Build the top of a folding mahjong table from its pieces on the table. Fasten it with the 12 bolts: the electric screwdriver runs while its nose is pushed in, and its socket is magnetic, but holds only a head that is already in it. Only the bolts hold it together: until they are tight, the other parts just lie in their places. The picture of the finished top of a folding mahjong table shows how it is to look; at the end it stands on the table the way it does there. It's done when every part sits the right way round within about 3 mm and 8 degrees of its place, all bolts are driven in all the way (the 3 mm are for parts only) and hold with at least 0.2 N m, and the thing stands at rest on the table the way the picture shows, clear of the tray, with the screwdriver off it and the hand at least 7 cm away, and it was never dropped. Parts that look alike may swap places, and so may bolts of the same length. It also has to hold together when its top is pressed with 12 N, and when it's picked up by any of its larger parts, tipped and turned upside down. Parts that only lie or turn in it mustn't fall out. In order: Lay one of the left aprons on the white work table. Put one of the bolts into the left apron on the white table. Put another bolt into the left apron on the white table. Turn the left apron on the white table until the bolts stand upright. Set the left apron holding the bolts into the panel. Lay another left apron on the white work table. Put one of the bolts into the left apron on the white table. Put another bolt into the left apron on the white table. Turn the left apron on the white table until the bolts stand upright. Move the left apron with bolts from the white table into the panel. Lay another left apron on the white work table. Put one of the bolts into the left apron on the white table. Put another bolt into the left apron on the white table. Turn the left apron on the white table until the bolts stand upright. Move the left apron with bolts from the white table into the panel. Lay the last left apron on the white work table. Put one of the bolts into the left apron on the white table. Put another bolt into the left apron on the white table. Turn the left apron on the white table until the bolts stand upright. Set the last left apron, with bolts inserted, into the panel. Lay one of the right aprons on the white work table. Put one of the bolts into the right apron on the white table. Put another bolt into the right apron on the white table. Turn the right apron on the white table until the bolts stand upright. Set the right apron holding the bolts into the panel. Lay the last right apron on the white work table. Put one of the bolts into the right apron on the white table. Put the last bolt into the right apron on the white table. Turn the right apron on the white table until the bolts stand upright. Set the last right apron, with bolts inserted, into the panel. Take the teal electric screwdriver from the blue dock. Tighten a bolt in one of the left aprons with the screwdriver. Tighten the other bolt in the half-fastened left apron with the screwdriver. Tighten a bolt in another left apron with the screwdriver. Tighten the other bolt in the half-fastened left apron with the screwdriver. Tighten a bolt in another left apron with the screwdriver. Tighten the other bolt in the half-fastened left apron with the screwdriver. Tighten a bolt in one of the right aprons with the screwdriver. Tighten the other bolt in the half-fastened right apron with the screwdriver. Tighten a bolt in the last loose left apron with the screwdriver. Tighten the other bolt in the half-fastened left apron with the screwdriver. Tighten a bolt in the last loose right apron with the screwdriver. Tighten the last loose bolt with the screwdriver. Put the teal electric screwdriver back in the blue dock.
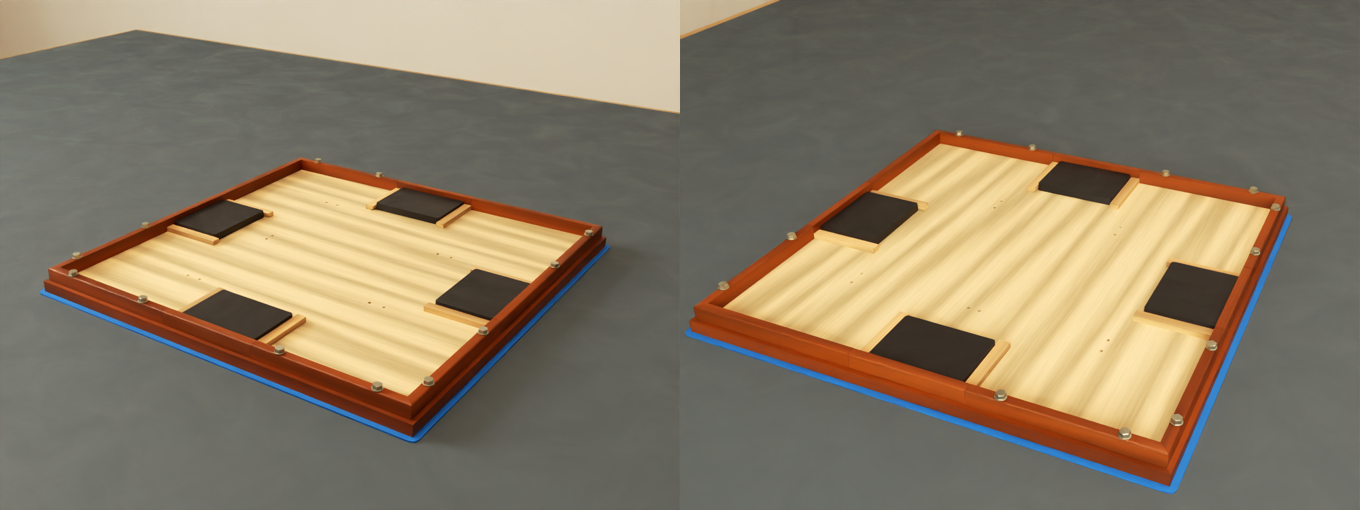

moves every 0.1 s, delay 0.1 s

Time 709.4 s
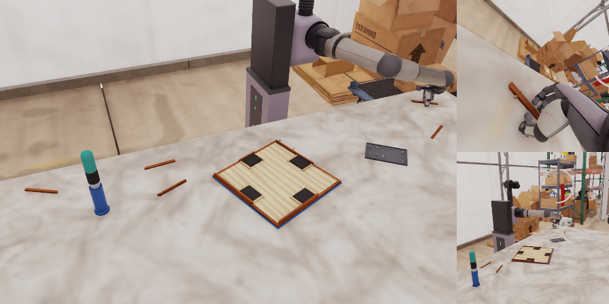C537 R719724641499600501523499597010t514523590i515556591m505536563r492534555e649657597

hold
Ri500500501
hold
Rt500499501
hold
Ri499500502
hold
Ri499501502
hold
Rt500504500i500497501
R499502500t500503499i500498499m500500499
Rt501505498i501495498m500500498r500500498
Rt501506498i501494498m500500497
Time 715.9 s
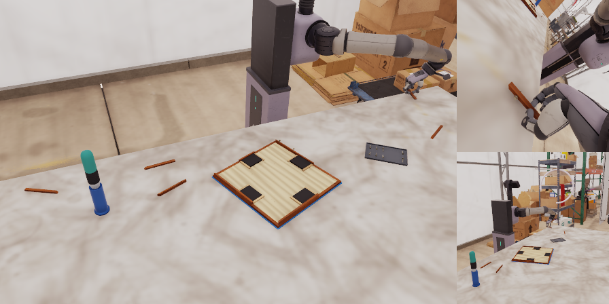C537 R707722659499600500400499490000t515531590i515548591m506538553r492536547e670652633

R499504501
R499503501
hold
Rt500504499i501495497
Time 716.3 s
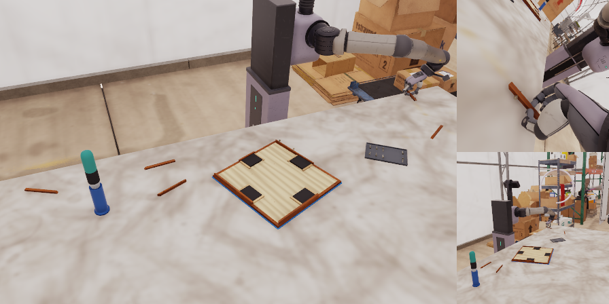C537 R707723659499600501401499489000t515531590i515548591m506538553r492536547e670653633

Rt500501500i500498499
Rt500499500i500501500
Rt500498499i500502500
Rt500498499i499503500
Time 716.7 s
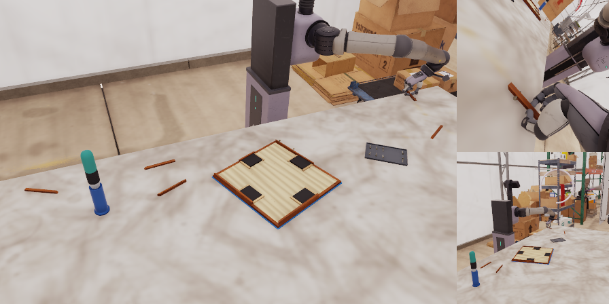C537 R707723659499600501401499489002t515529590i515549591m506538553r492536547e670653633

Ri500502500
Rt500498500i499503500
Rt500496500i499505500m500499504r500498503
Rt500496501m500500505r500499504
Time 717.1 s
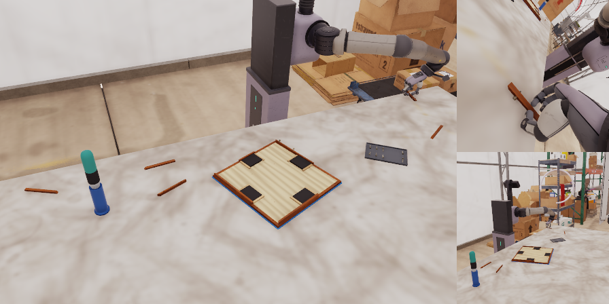C537 R707723659499600501401499489006t515527589i515552591m506538553r492536547e670653633

Rm500500505r500500505
Rm500500505r500499505
R499495500r500499504
R499491501i500500501m500499504r500499503
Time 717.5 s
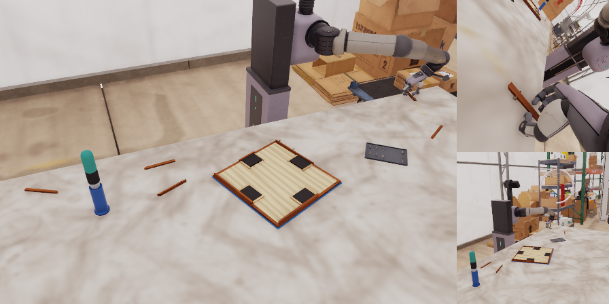C537 R707723659499600501401499489010t515524590i514556591m506537559r492535553e670653633

R498489508
R497489518
R496492528
R497495533
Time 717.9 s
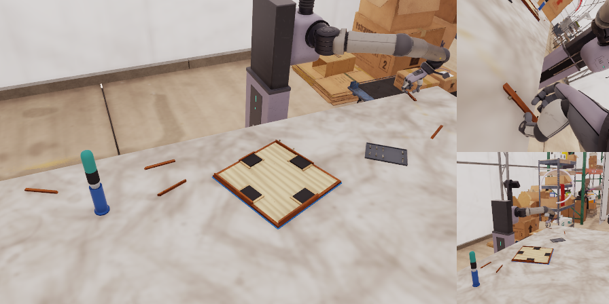C537 R707720662499600501401499489010t515523590i514556592m506537562r492534555e670651635

R497498532
R497499528
R497499521
R497499515
